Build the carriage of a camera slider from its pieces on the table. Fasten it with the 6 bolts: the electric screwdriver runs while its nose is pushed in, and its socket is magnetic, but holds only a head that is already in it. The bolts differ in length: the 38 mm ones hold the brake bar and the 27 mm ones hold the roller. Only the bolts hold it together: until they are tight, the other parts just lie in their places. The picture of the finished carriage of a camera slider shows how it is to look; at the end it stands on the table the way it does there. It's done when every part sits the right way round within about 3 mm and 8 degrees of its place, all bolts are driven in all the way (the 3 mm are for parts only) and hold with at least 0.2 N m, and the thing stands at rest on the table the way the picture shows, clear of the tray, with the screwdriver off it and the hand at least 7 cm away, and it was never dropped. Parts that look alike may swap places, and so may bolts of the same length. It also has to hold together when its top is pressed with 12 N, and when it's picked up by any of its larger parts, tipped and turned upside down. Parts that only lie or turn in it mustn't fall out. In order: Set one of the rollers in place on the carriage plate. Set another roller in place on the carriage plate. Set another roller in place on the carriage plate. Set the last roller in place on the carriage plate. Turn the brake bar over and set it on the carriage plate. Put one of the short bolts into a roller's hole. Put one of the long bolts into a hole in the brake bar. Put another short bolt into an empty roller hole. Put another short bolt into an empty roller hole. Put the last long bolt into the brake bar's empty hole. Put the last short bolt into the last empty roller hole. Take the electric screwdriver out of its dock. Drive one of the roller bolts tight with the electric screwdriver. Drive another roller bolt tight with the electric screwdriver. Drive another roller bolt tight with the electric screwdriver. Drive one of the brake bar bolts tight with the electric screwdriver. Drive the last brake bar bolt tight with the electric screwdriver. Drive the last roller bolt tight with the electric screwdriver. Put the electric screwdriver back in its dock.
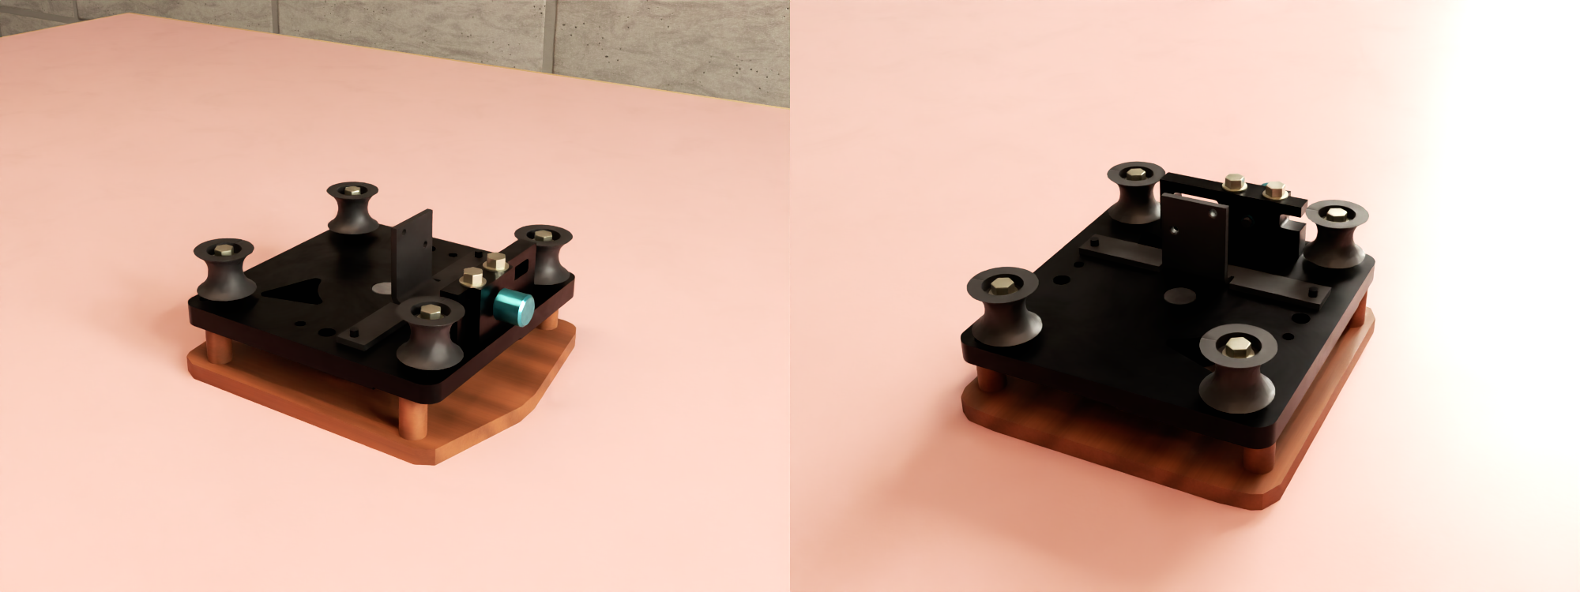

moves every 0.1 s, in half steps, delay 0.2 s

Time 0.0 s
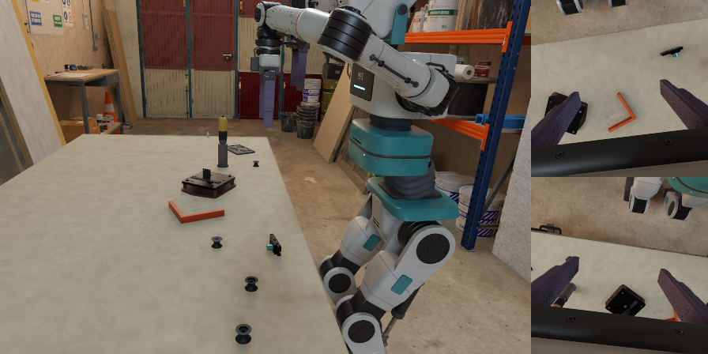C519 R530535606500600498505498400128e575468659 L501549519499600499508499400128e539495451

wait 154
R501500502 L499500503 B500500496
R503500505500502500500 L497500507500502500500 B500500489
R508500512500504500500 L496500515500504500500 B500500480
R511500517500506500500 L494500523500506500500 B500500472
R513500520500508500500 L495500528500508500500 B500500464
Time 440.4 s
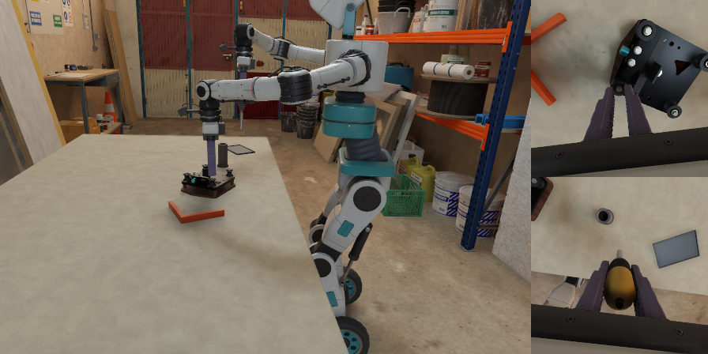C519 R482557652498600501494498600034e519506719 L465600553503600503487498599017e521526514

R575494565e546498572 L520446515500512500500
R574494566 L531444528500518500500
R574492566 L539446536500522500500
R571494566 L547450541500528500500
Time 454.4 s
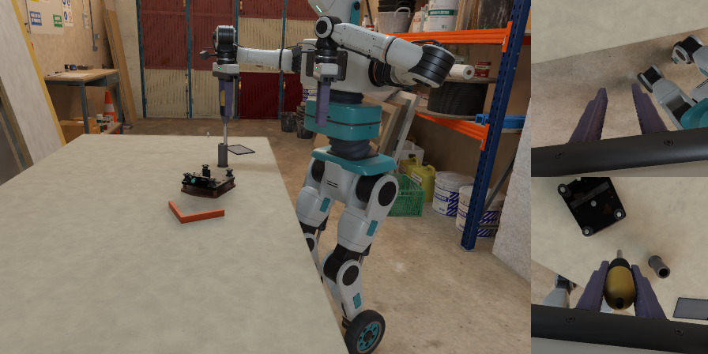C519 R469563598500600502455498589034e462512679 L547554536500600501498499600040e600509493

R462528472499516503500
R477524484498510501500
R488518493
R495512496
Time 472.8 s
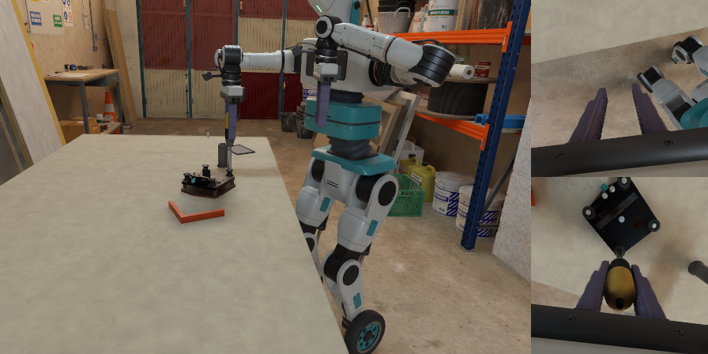C519 R476577575499600501471498596034e463517656 L547553536500600501498499600040e600509493

R498512501
R499514503
R499518503
R500522500
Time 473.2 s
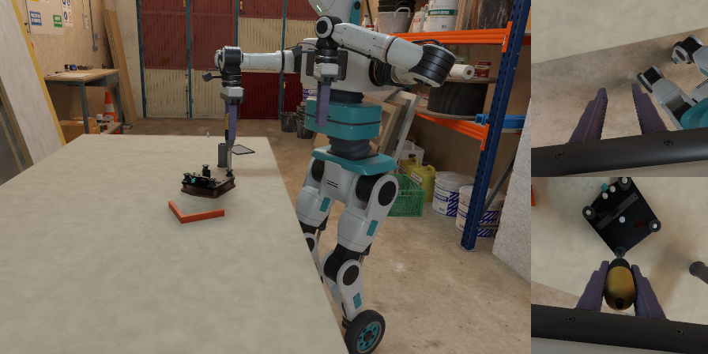C519 R476578575499600501471499596034e463518656 L547554536500600501498499600040e600509493

R498524501
hold
hold
hold
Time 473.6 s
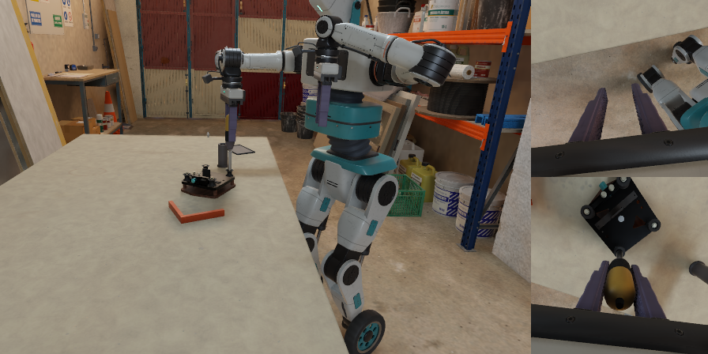C519 R476579575498600502471498596034e463519656 L547553536500600501498499600040e600509493

hold
hold
hold
R498518501
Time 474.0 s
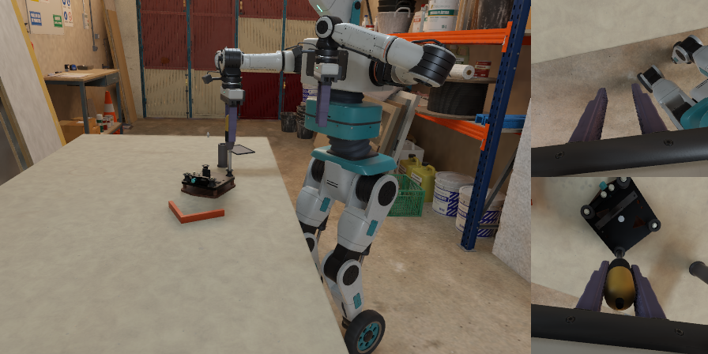C519 R476579575498600502471498596034e463519656 L547554536500600501498499600040e600509493

R498514501
R498512501
hold
R500512500
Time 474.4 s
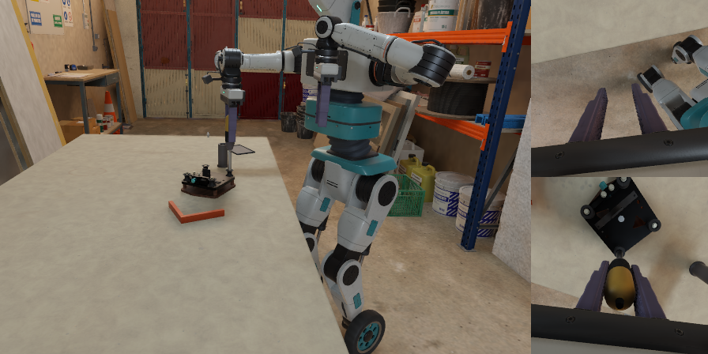C519 R476580575499600502471498596034e463519656 L547554536500600501498499600040e600509493

hold
R500512500
hold
hold
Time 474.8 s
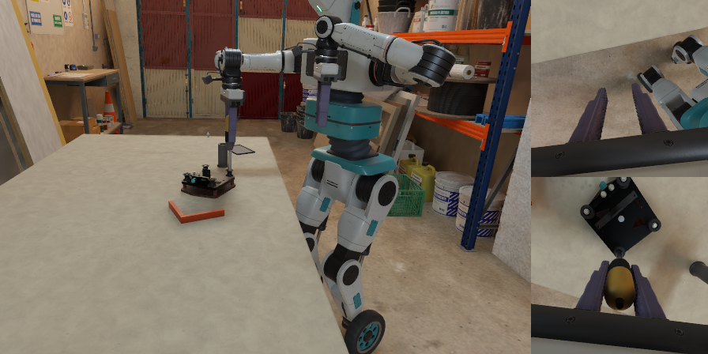C519 R476580575498600502471498596034e463519656 L547553536500600501498499600040e600509493

hold
R498512501
hold
R498512501
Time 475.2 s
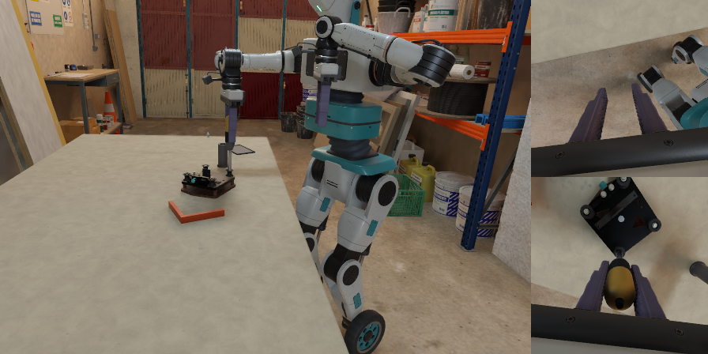C519 R476580575498600502471498596034e463519656 L547553536500600501498499600040e600509493

hold
hold
hold
hold
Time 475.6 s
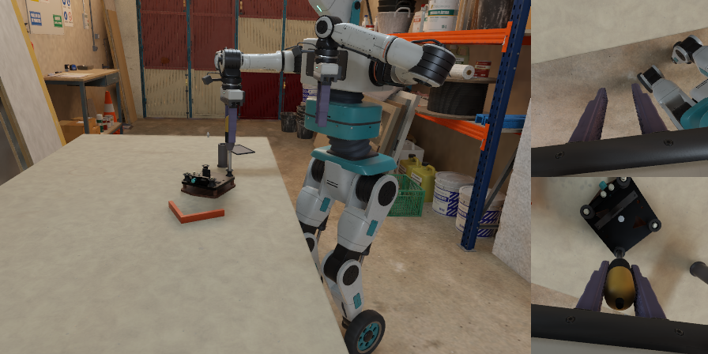C519 R476580575498600502471498596034e463519656 L547553536500600501498499600040e600509493

R500512500
hold
hold
hold
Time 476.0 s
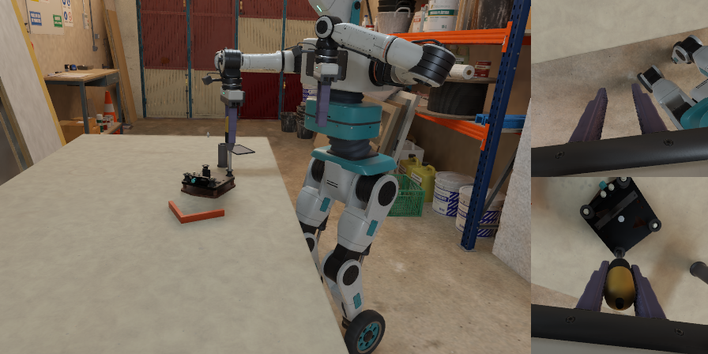C519 R476580575498600502471498596034e463519656 L547553536500600501498499600040e600509493

R498512501
hold
R497512499
hold
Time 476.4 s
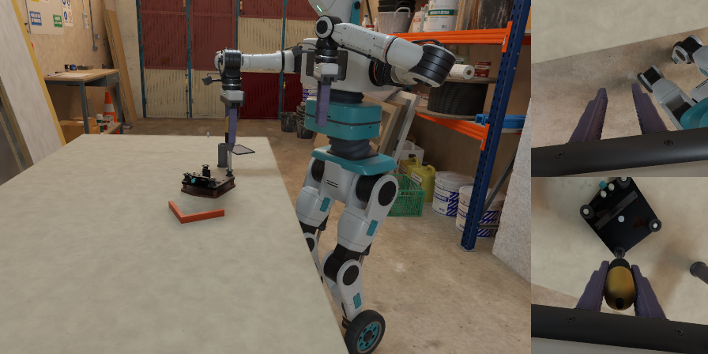C519 R476581575498600502471498596034e463519656 L547553536500600501498499600040e600509493

hold
hold
hold
hold
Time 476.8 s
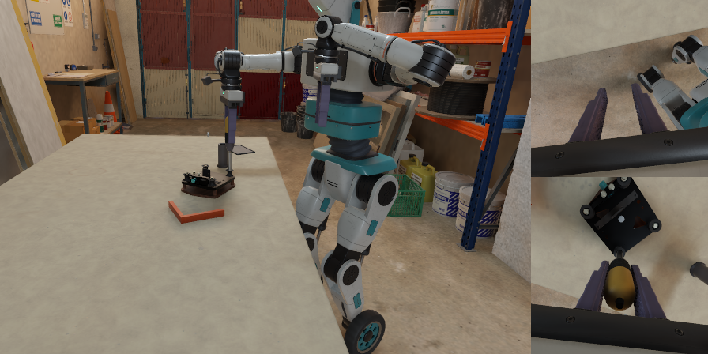C519 R476581575499600502471498596034e463519656 L547553536500600501498499600040e600509493

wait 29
R498510501
R500506500
R500494500
R499482498
R498474494
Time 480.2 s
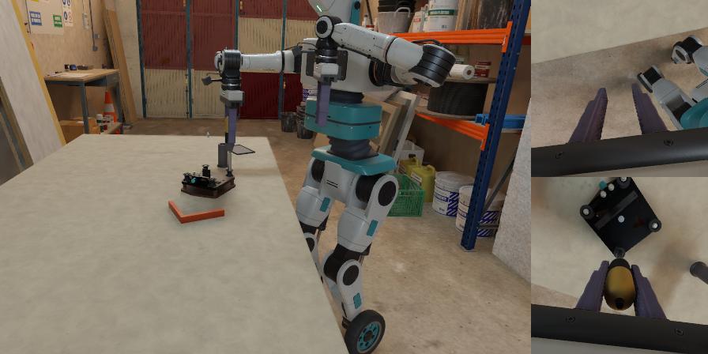C519 R476580575499600502471498596034e463519656 L547554536500600501498499600040e600509493

R497460488
R490468475498500501500
R481484457
R476492444
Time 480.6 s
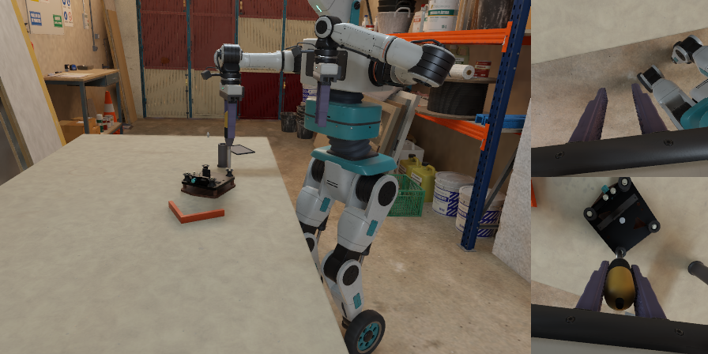C519 R475574573499600501471498596034e464516653 L547553536500600501498499600040e600509493

R475494435
R471496435
R469498439e525488444
R474504450 Le500502500
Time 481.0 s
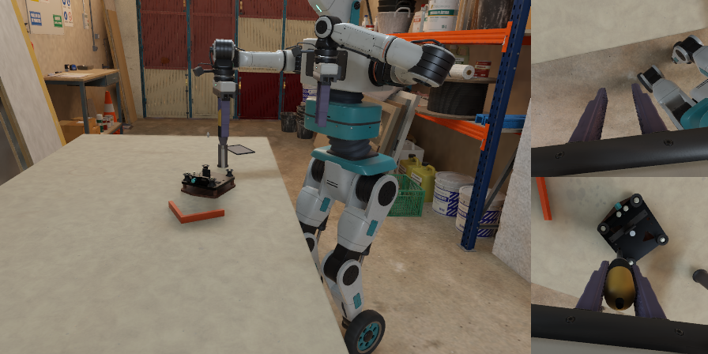C519 R470573562499600502471498596034e466515644 L547554536500600501498499600040e600509493

R480510460
R489514473
R495522489
R498516497
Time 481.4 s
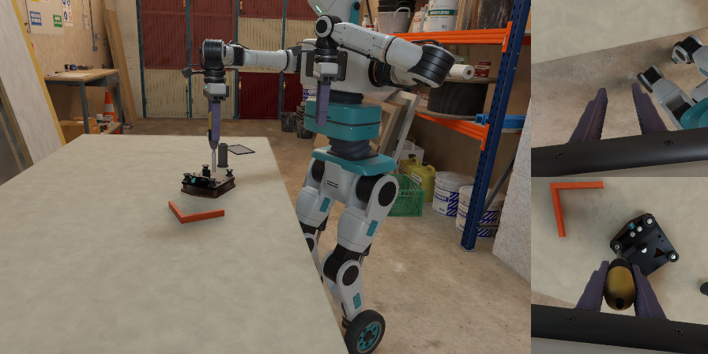C519 R464574550499600501471498596034e472514631 L547553536500600501498499600040e600509493

R500508500
R501504502
R501506502
R500506500
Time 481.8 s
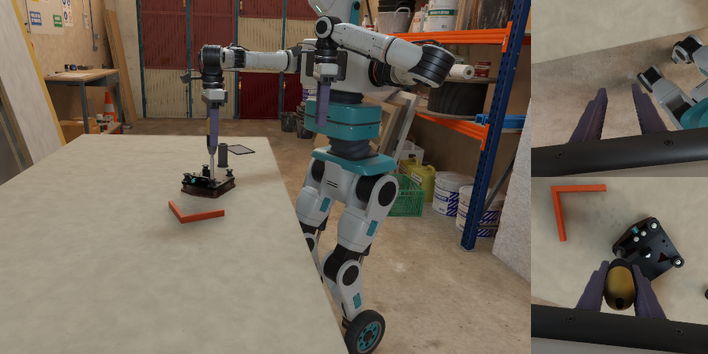C519 R464577550498600501471499596034e472515631 L547554536500600501498499600040e600509493

R500508500
R500510500
R500514500
R500518500
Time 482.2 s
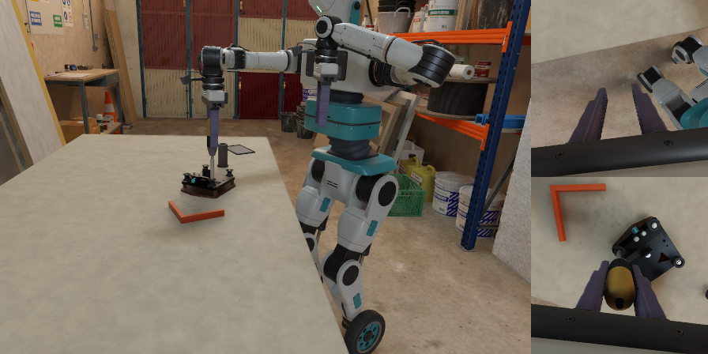C519 R464578550498600501471499596034e472516631 L547553536500600501498499600040e600509493

R499524498
R499524498
hold
hold
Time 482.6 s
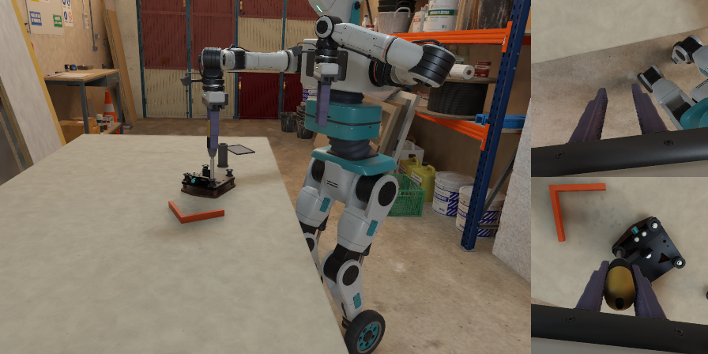C519 R464579550498600501471498596034e472516630 L547553536500600501498499600040e600509493

hold
hold
hold
hold
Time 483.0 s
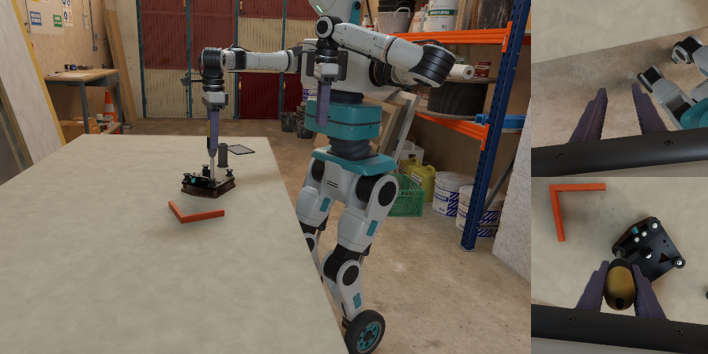C519 R464579550498600501471498596034e472516630 L547554536500600501498499600040e600509493

R500518500
R498514501
R498512501
hold
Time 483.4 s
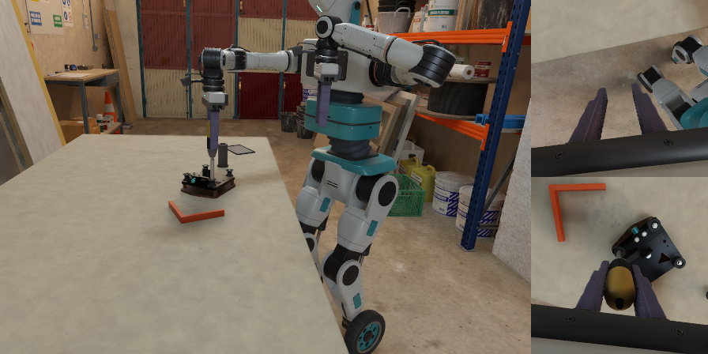C519 R464579550498600501471498596034e472516630 L547554536500600501498499600040e600509493

R500512500
hold
hold
R497512499
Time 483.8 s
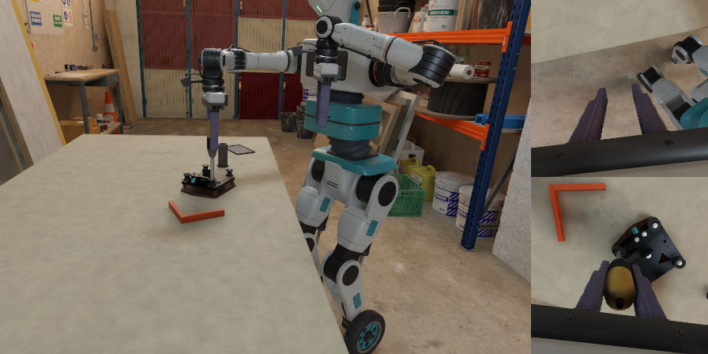C519 R464580550498600501471498596034e472516631 L547553536500600501498499600040e600509493

hold
R499512498
hold
hold
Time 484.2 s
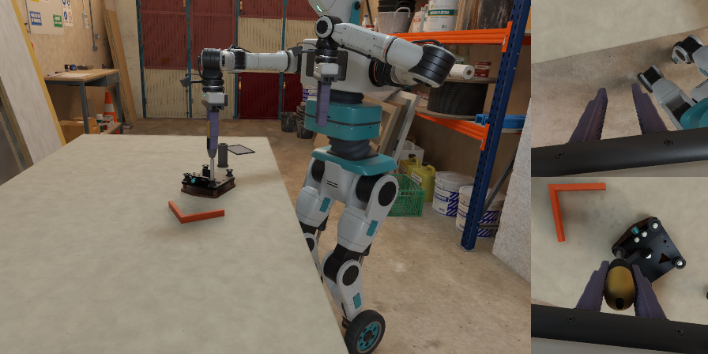C519 R464580550499600501471498596034e472517631 L547553536500600501498499600040e600509493

hold
hold
R500512500
hold
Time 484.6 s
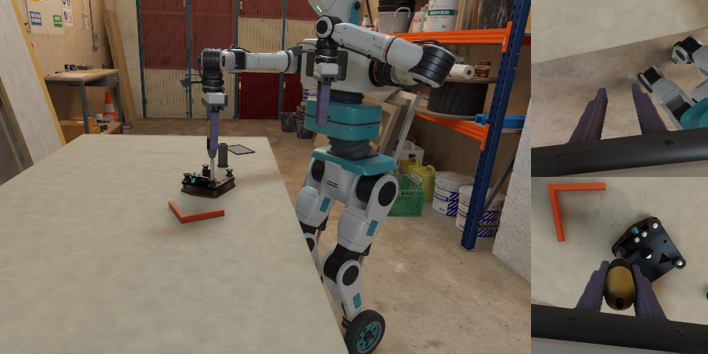C519 R464580550499600502471498596034e472517630 L547553536500600501498499600040e600509493

hold
hold
hold
hold
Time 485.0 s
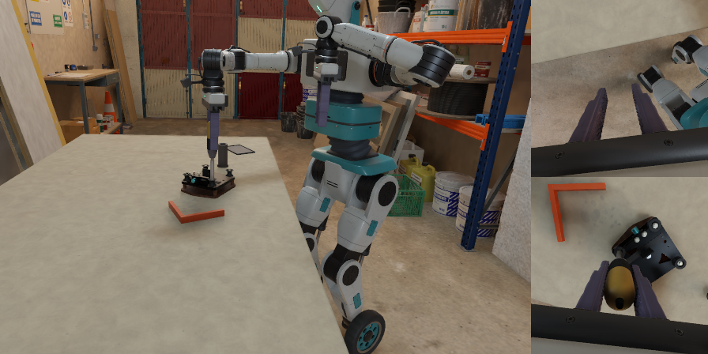C519 R464580550498600501471498596034e472517631 L547553536500600501498499600040e600509493

hold
hold
R500512500
hold
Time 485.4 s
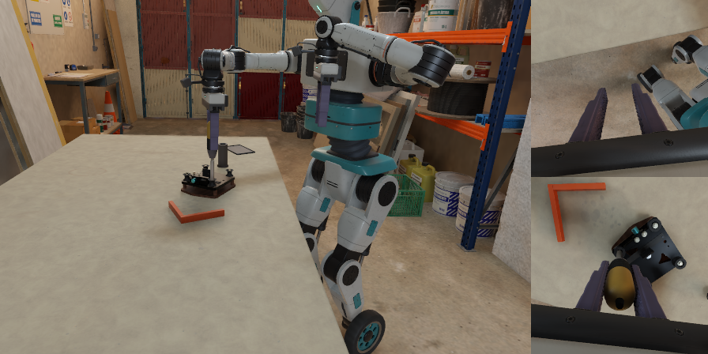C519 R464580550498600501471498596034e472517631 L547553536500600501498499600040e600509493

hold
R498512501
hold
R498512501
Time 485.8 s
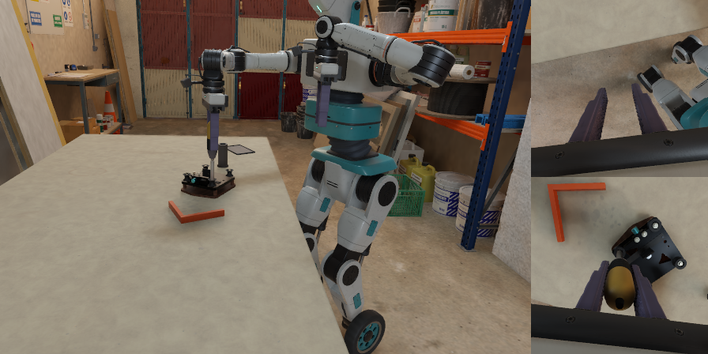C519 R464581550498600501471498596034e472517631 L547553536500600501498499600040e600509493

hold
hold
hold
hold
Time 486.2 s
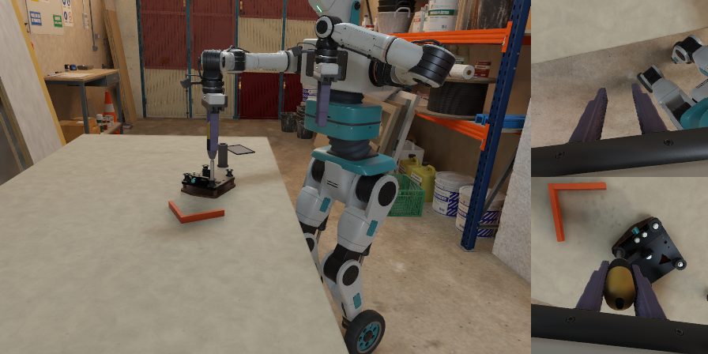C519 R464581550499600501471499596034e472517631 L547553536500600501498499600040e600509493

hold
hold
hold
hold
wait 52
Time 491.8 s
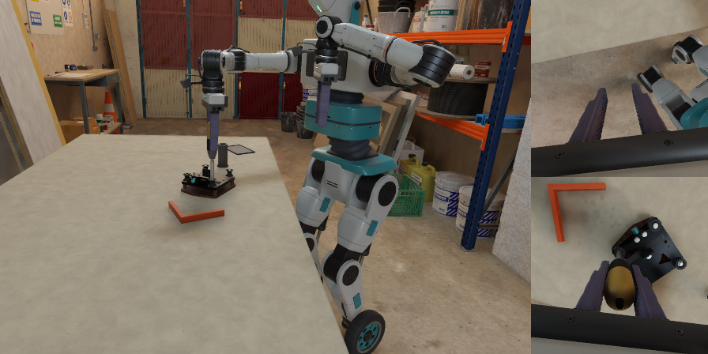C519 R464581550498600501471499596034e472517631 L547553536500600501498499600040e600509493

hold
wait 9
R500508500
R498504501
R498492501
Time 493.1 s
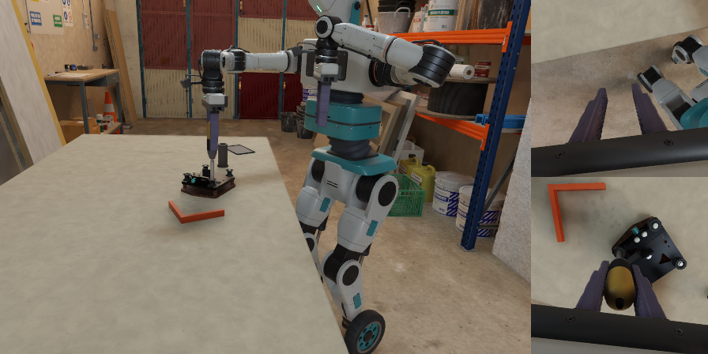C519 R464581550498600501471499596034e472517631 L547553536500600501498499600040e600509493

R497478499
R492468503
R484460506
R473472511
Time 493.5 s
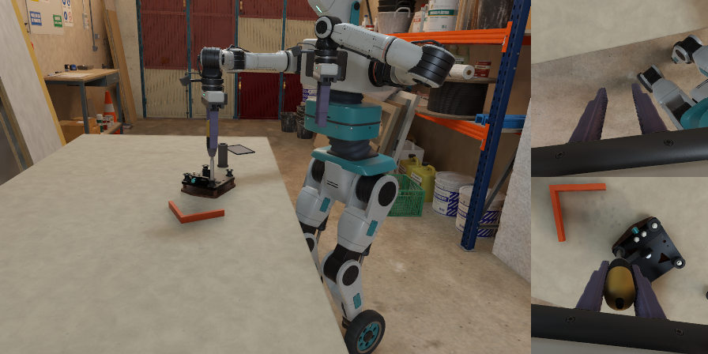C519 R463578550499600501471499596034e472516631 L547554536500600501498499600040e600509493

R461486514
R457498515
R463506513
R477512508
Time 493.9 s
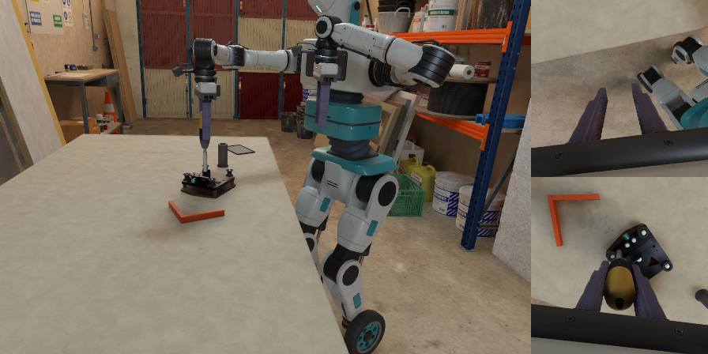C519 R455573553499600501471499596034e471513632 L547554536500600501498499600040e600509493

R489512505
R498508504
R501504502
R502506499
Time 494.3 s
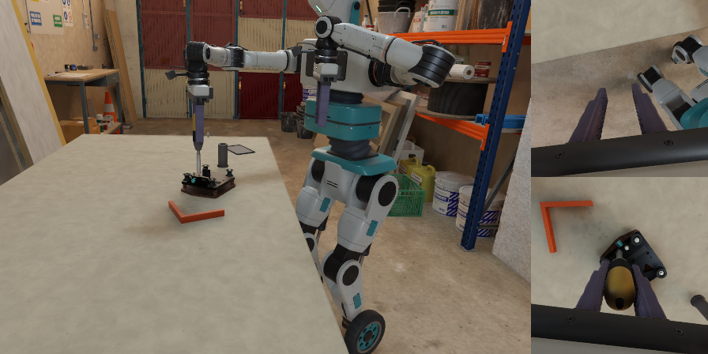C519 R452575554499600501471499596034e471515633 L547554536500600501498499600040e600509493

R502510499
R500512500
R500514500
R500516500
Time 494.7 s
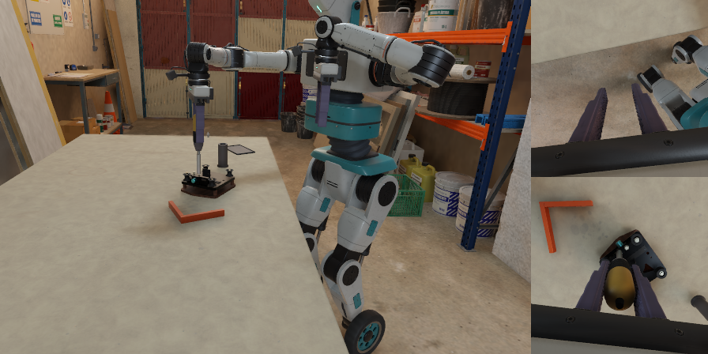C519 R452576554498600501471499596034e471515633 L547554536500600501498499600040e600509493

R500518500
R503524498
R504532495
R499532496
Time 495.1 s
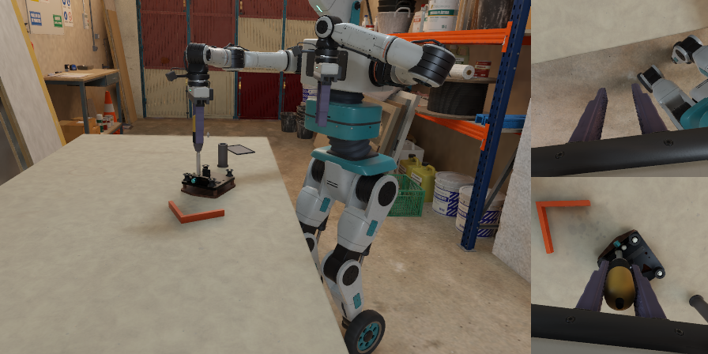C519 R452577555498600502471498596034e471515633 L547553536500600501498499600040e600509493

hold
hold
hold
hold
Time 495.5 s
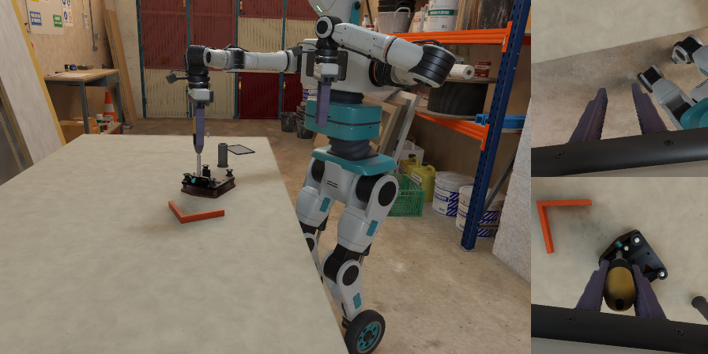C519 R452578554498600501471498596034e471516633 L547554536500600501498499600040e600509493

hold
R499518498
R501514497
R501512497
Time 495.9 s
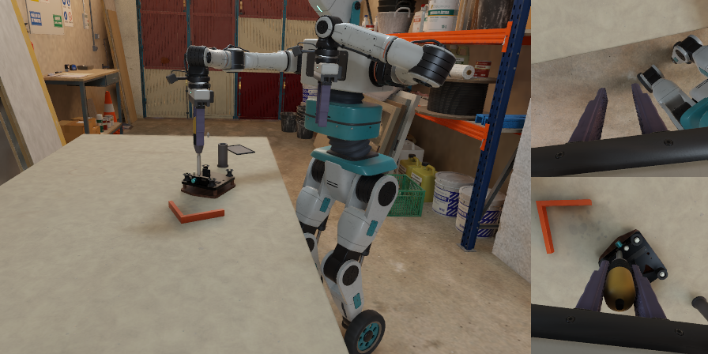C519 R452578554498600502471498596034e471516633 L547553536500600501498499600040e600509493

hold
hold
R500512500
hold
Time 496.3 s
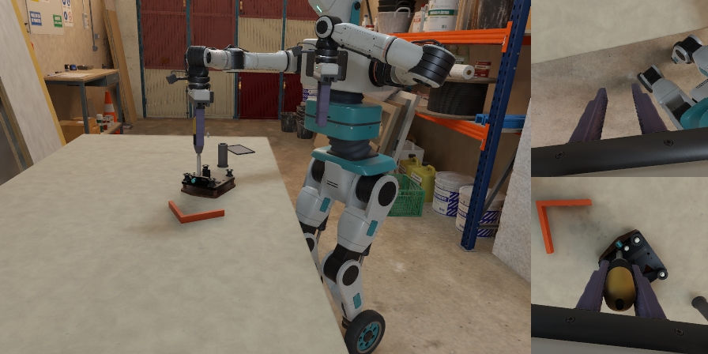C519 R452578554498600502471498596034e471516633 L547553536500600501498499600040e600509493

hold
hold
R502512499
hold
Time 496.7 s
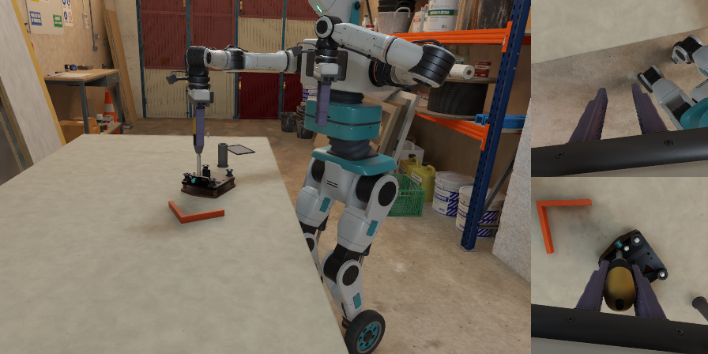C519 R452579554498600501471498596034e471517633 L547553536500600501498499600040e600509493

R501512502
hold
R500512500
hold
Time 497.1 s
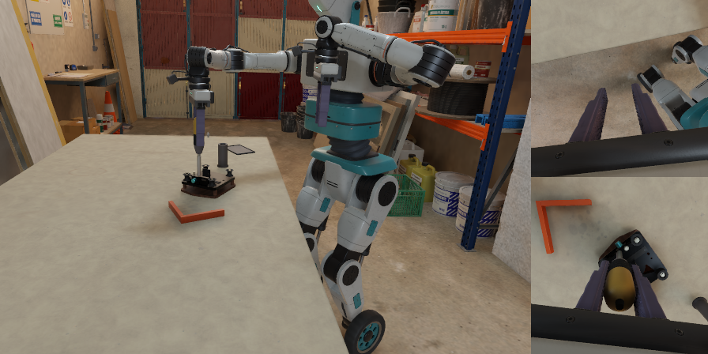C519 R452579554498600501471499596034e470517634 L547553536500600501498499600040e600509493

hold
hold
hold
R500512500
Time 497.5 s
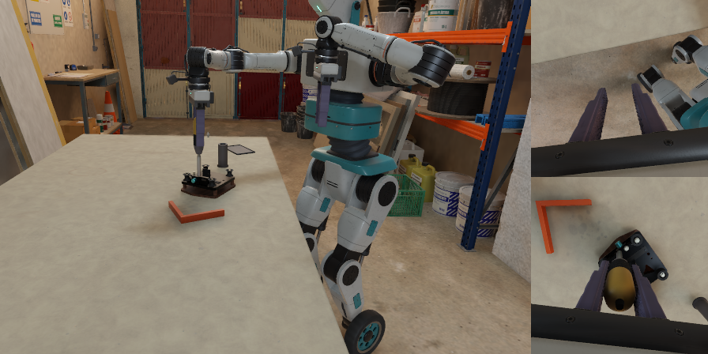C519 R452579554498600501471498596034e471517634 L547553536500600501498499600040e600509493

hold
R500512500
hold
hold
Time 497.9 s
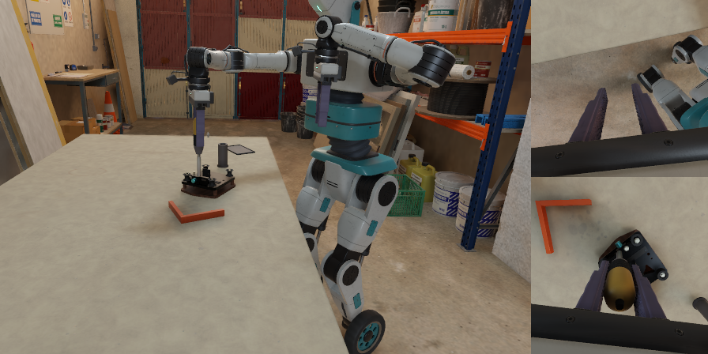C519 R452579554498600501471499596034e471517634 L547553536500600501498499600040e600509493

hold
hold
hold
hold
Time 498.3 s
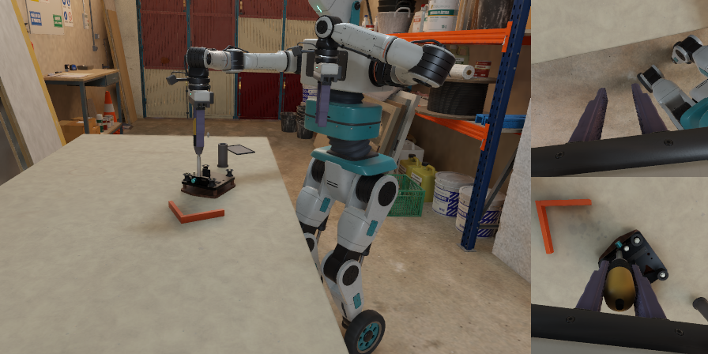C519 R452579554498600501471499596034e471517634 L547553536500600501498499600040e600509493

hold
hold
hold
hold
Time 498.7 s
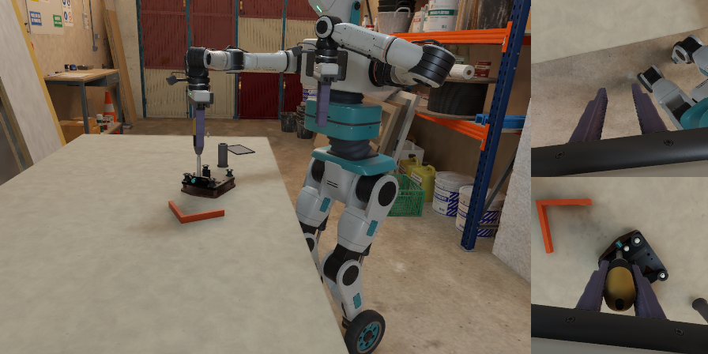C519 R452579554498600501471499596034e471517634 L547553536500600501498499600040e600509493

hold
hold
hold
hold
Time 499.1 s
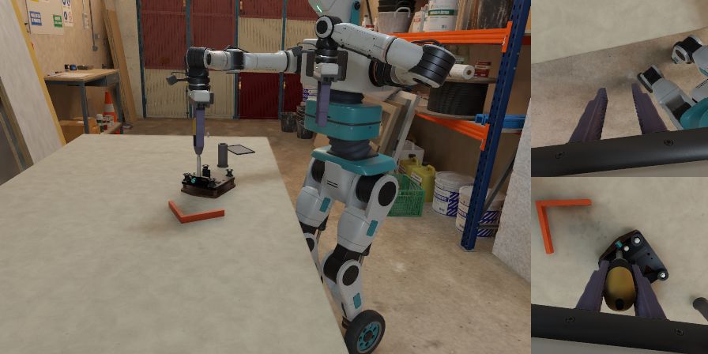C519 R452579554498600501471499596034e471517634 L547553536500600501498499600040e600509493

hold
hold
hold
hold
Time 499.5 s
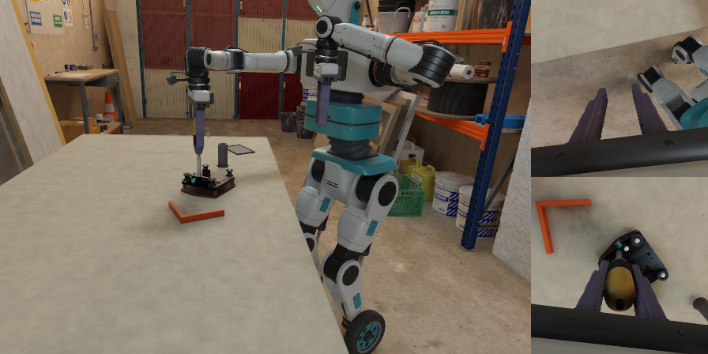C519 R452579554498600501471499596034e471517634 L547553536500600501498499600040e600509493

hold
hold
hold
hold
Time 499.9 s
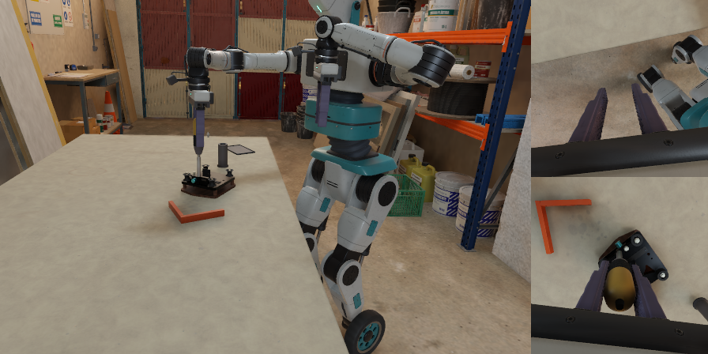C519 R452579554498600501471499596034e471517634 L547553536500600501498499600040e600509493

hold
hold
hold
hold
